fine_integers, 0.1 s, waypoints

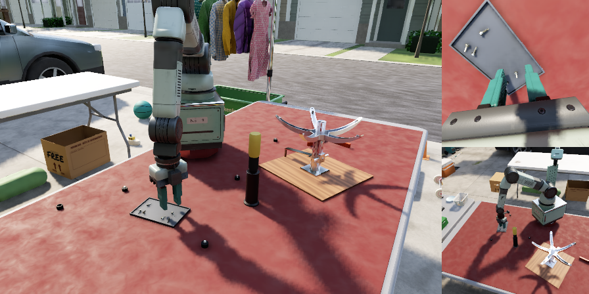R -125 -452 39, 0 0 -100, 90 44 0, 34. Camera -134 -1239 548, 18 90 -40, 98 -19 1
-12457,-45164,3946,16618,26650,-17,3402

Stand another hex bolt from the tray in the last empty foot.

-12457,-45164,3546,16621,26655,-18,1202
